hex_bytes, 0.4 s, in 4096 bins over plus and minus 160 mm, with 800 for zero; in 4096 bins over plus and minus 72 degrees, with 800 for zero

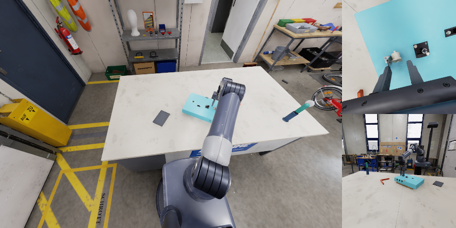R 382 753 635, -6 99 -11, -91 -1 42, 38. Base. Head -6 54. Camera 843, 0 81 59, 100 0 0

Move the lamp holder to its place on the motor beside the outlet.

7F5806876800800800A84800800800800800
